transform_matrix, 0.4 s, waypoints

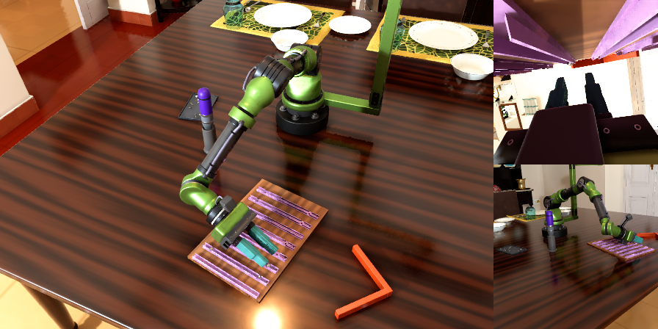R 564 106 47, 19 88 -43, -98 21 1, 28. Camera 1064 321 819, -66 -33 -68, -41 91 -4
matrix: -0.097 -0.977 0.188 0.564 -0.415 0.211 0.885 0.106 -0.904 0.008 -0.427 0.047; gripper: 0.028

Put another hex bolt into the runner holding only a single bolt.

matrix: -0.154 -0.967 0.201 0.494 -0.554 0.253 0.793 0.041 -0.818 0.011 -0.575 0.149; gripper: 0.026
